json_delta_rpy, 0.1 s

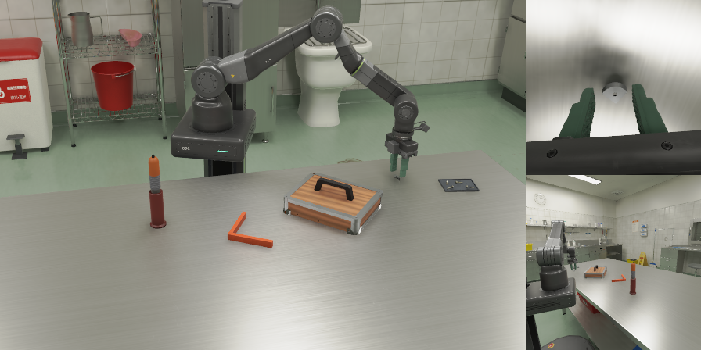R 147 656 33, 0 0 -100, 80 60 0, 38. Base. Camera 2076 449 1005, -88 -11 -47, -14 99 1

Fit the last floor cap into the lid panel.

{"arm": {"position": {"x": 0.0, "y": 0.4, "z": -1.4}}}
